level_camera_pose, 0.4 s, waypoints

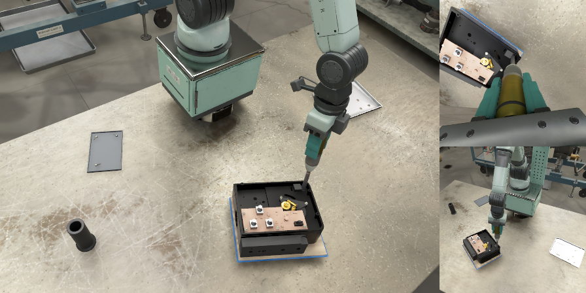R 275 603 466, 7 99 -13, 65 6 76, 33. Camera 829, 6 80 60, 100 -8 0
R569651366507599487565506576033

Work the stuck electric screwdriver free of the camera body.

R568650366504598483565510575023
